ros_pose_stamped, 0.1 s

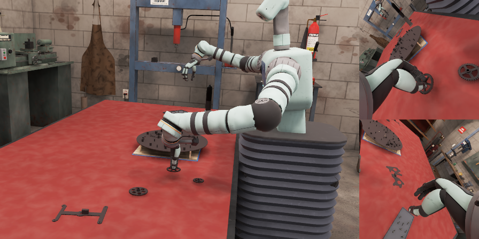R 489 -526 232, 0 0 -100, 72 70 0, 27, tips 13 20 105, 20 59 106, 5 59 105. L 417 359 40, 0 0 -100, -16 99 0, 1, tips 13 -31 104, 20 -45 105, 6 -45 105. Base. Camera 241 1485 501, 14 -96 -25, -99 -16 5
right_pose: {position: {x: 0.4888, y: -0.5260, z: 0.2323}, orientation: {x: 0.389, y: 0.921, z: 0.000, w: 0.000}}
right_gripper: {position: 0.0269}
right_thumb: {thumb_x: 0.0129, thumb_y: 0.0196, thumb_z: 0.1048}
right_index: {index_x: 0.0203, index_y: 0.0592, index_z: 0.1058}
right_middle: {middle_x: 0.0053, middle_y: 0.0589, middle_z: 0.1050}
left_pose: {position: {x: 0.4168, y: 0.3585, z: 0.0395}, orientation: {x: -0.079, y: 0.997, z: 0.001, w: 0.003}}
left_gripper: {position: 0.0015}
left_thumb: {thumb_x: 0.0129, thumb_y: -0.0309, thumb_z: 0.1044}
left_index: {index_x: 0.0197, index_y: -0.0454, index_z: 0.1049}
left_middle: {middle_x: 0.0057, middle_y: -0.0446, middle_z: 0.1048}
base: {forward: 0.0000, left: 0.0000, turn_left: 0.000}

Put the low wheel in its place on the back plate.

right_pose: {position: {x: 0.4887, y: -0.5260, z: 0.2324}, orientation: {x: 0.389, y: 0.921, z: 0.000, w: 0.000}}
right_gripper: {position: 0.0272}
right_thumb: {thumb_x: 0.0131, thumb_y: 0.0196, thumb_z: 0.1048}
right_middle: {middle_x: 0.0053, middle_y: 0.0590, middle_z: 0.1050}
left_pose: {position: {x: 0.4178, y: 0.3573, z: 0.0571}, orientation: {x: -0.078, y: 0.997, z: 0.001, w: 0.002}}
left_gripper: {position: 0.0005}
left_thumb: {thumb_x: 0.0128, thumb_y: -0.0321, thumb_z: 0.1041}
left_index: {index_x: 0.0197, index_y: -0.0445, index_z: 0.1049}
left_middle: {middle_x: 0.0056, middle_y: -0.0439, middle_z: 0.1045}
